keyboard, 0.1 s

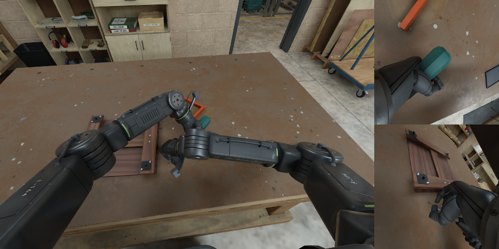R -55 531 291, 1 100 0, -76 1 64, 1, tips 16 29 90, 16 49 91, 6 37 54, -8 36 48, -19 35 44. L 83 518 382, 76 32 -57, 6 -90 -43, 0, tips 12 -38 96, 18 -23 94, 6 -33 65, -8 -32 64, -19 -31 62. Base. Camera 586, 0 76 65, 100 0 0

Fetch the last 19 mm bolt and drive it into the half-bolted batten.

R> d21 r3 s6 z3 middle 0 0 2 ring 0 1 2 little -1 1 -1 L> a6 r4 w2 i1
